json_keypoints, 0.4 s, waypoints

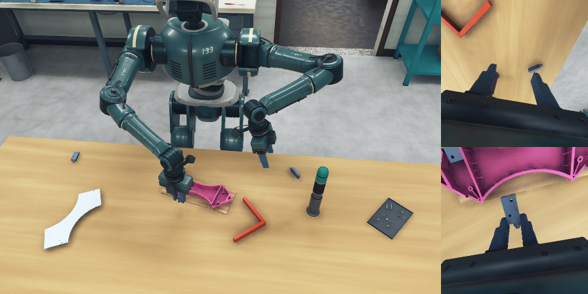R 532 -1 67, 0 0 -100, 27 96 0, 21. L 400 304 173, 4 26 -97, -98 17 1, 63. Base. Camera 1278 285 1123, -69 -12 -72, -13 99 -4
{"right": {"points": [531.3, -0.8, 186.6, 526.0, -20.7, 66.6, 537.0, 18.8, 66.6]}, "left": {"points": [395.7, 273.2, 288.4, 359.2, 311.2, 172.8, 441.4, 296.7, 172.2]}, "base": [0.0, 0.0, 0.000]}

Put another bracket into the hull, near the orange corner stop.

{"right": {"points": [531.4, -0.3, 186.6, 527.1, -17.0, 66.7, 536.2, 15.8, 66.6]}, "left": {"points": [395.9, 273.9, 288.2, 359.3, 311.8, 172.6, 441.5, 297.3, 172.0]}, "base": [1.1, 57.8, 0.000]}
